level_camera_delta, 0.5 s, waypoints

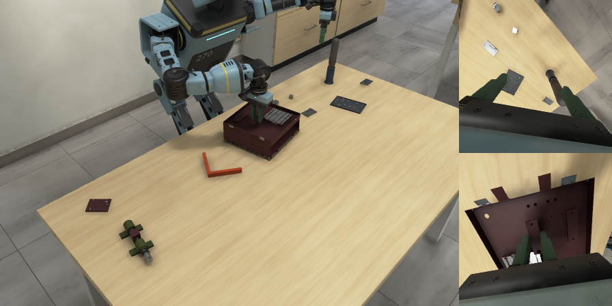R 109 890 1351, 0 100 -1, -82 0 58, 21. L 432 723 1789, 0 100 0, 28 0 96, 110. Base. Camera 1768, 0 62 78, 100 0 0

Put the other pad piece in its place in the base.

R498513502490500486480
